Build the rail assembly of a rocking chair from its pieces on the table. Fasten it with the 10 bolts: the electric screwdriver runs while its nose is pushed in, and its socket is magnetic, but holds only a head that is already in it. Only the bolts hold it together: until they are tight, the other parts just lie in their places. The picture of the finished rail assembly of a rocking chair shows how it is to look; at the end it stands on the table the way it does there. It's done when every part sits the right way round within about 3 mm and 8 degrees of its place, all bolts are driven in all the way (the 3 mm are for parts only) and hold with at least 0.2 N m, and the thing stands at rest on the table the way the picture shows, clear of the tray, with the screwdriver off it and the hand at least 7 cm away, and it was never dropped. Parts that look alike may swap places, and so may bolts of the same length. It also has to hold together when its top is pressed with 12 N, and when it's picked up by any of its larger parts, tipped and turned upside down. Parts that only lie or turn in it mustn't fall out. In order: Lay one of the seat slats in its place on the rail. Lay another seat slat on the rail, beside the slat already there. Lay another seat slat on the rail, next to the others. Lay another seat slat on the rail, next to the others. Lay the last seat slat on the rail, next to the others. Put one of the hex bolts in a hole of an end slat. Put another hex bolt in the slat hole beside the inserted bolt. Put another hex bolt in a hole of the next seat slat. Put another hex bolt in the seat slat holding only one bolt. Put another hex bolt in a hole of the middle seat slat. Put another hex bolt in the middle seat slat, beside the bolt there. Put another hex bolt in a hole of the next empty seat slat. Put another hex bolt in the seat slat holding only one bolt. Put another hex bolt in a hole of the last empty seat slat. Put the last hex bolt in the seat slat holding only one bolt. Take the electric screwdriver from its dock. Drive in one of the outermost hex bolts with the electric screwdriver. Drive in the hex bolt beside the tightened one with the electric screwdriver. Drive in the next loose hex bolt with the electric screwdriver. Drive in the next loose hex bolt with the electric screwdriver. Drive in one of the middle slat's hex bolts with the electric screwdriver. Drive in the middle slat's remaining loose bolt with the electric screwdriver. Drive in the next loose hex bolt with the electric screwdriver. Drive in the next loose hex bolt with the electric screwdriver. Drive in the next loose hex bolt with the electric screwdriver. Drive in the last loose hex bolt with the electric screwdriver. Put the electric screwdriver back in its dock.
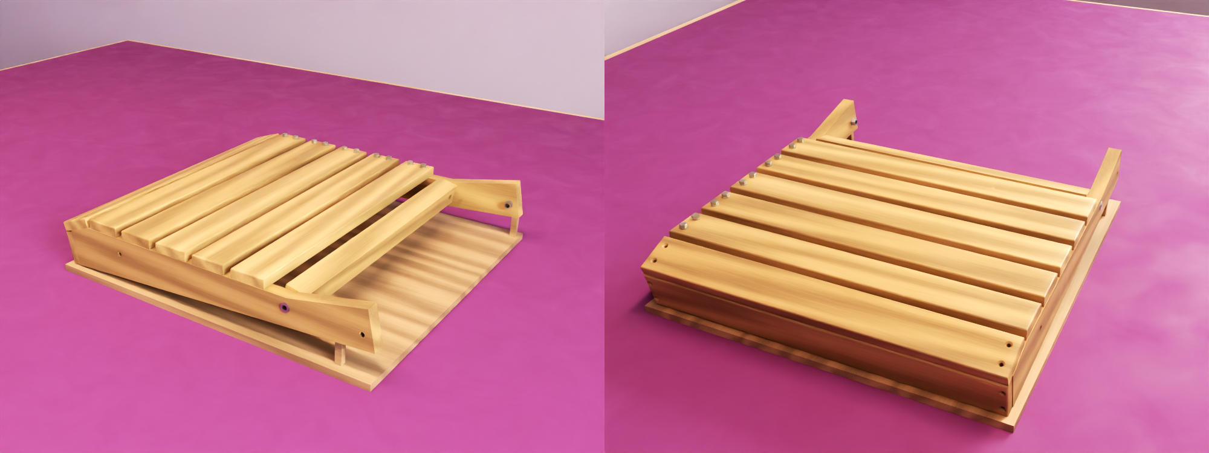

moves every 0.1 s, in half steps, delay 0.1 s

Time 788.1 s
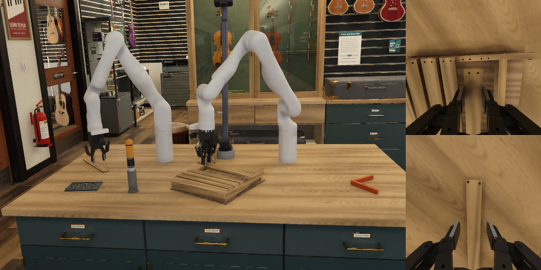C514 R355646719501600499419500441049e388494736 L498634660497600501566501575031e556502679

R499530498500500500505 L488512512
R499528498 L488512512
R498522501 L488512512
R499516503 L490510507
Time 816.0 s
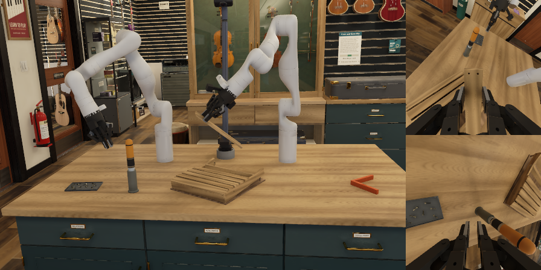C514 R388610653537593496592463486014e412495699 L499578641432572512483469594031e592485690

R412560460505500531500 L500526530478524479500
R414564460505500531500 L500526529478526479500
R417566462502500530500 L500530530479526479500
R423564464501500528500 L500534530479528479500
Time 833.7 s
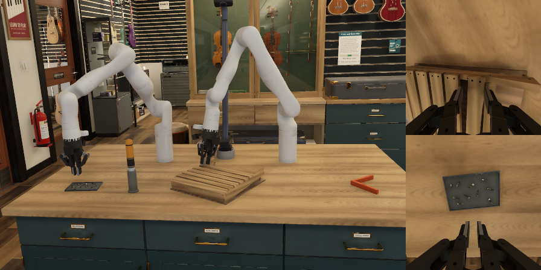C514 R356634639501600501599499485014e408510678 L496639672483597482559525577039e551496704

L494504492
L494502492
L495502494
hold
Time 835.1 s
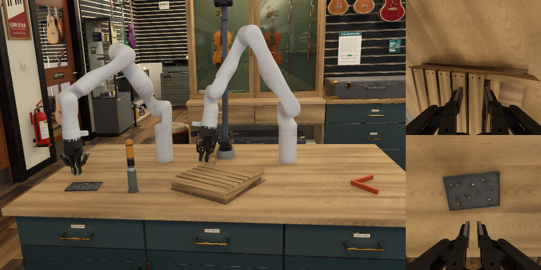C514 R356634639501600501599499485014e408510679 L496633671483597482559524577039e554494704

L502408499
L500416500
L499438498e533484516
L500462500
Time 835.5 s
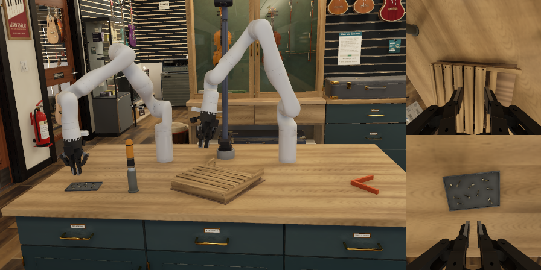C514 R356634639501600501599499485014e408510679 L496615671483597482559525577039e567488707

L500484500
hold
hold
hold
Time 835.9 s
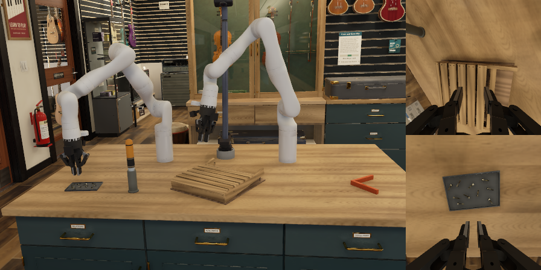C514 R356634639501600501599499485014e408510679 L496610671483597482559525577039e569487709

hold
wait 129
R501498502500496500500
R502496504500492500500
R506492508499482498500
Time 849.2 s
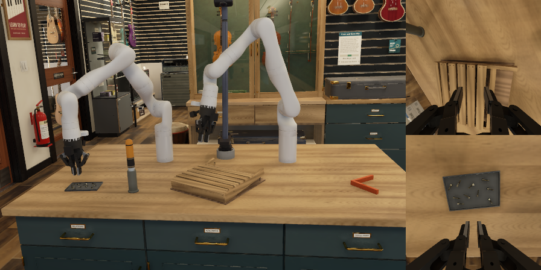C514 R356634639501600501599499486014e408510679 L496610671483597482559524577039e569487709

R508490512498474495495
R509490516498468495500
R510492517498464495500
R514498516497462493500
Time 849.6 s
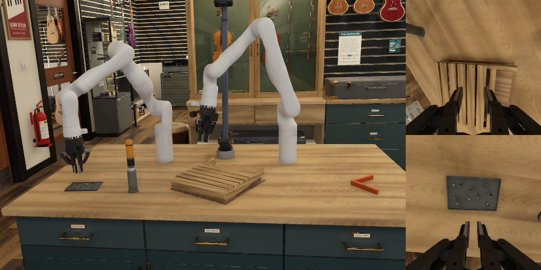C514 R357632642503600500600497503010e406508682 L496610671483597482559524577039e569487709

R510502517495462494500
R512504517495462494500
R512506517495462494500
R513510520495464494500
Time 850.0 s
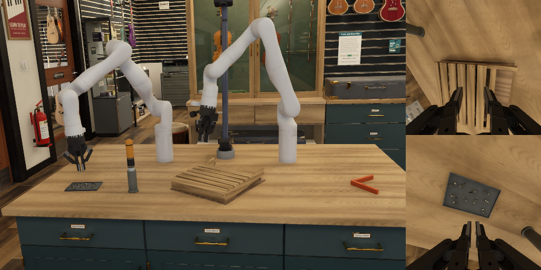C514 R360632646508600498595493531008e403506687 L496610671483597482559524577039e569487709

R513512518493464494500
R513512518493464494500
R513512518494462496500
R511512519494462496500
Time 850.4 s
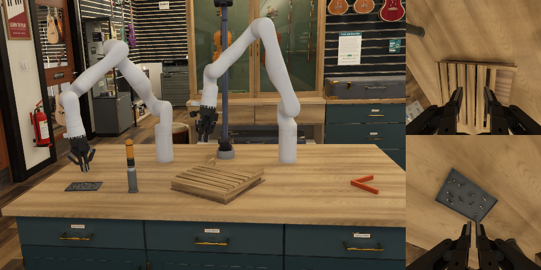C514 R363635650513599497583491556008e398505692 L496610671483597482559524577039e569487709

R513514518491464495500
R509518520491464495500e468502527
R513520518491464495500
R513522518491464495500
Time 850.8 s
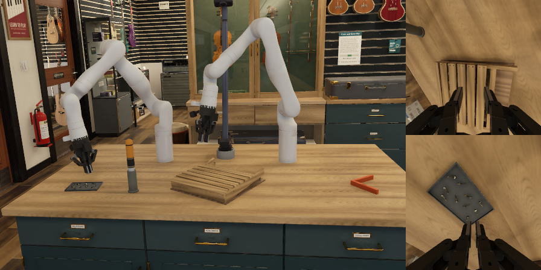C514 R366638654517598495564493577008e393505696 L496610671483597482559524577039e569487709

R511526519489464496500
R511530519489466496500
R513530514491468495500
R509524511494476496500
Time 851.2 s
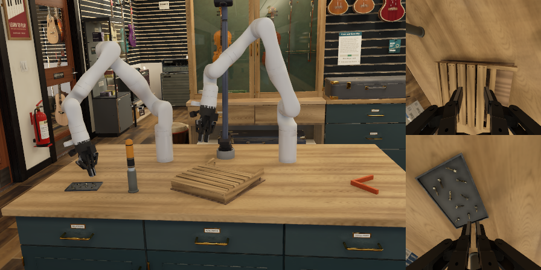C514 R368643658522597494541497591008e387506700 L496610671483597482559524577039e569487709

R506518508495484498500
hold
hold
R500500500500500500500
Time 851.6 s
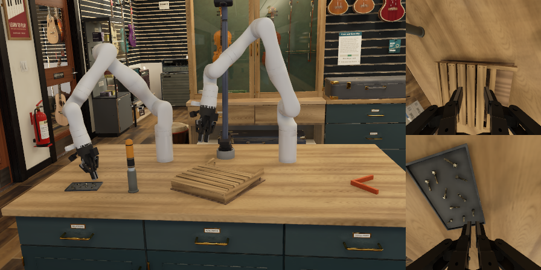C514 R369647660524597493529500596008e383508702 L496610671483597482559524577039e569487709

R500500500
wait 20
R500504500
R498510501500498500500
R499516503
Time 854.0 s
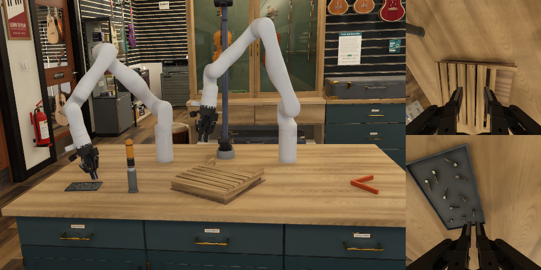C514 R369648660524597493529500596008e383508701 L496610671483597482559524577039e569487709

R498516501
R500514500
R502510499
R500508500
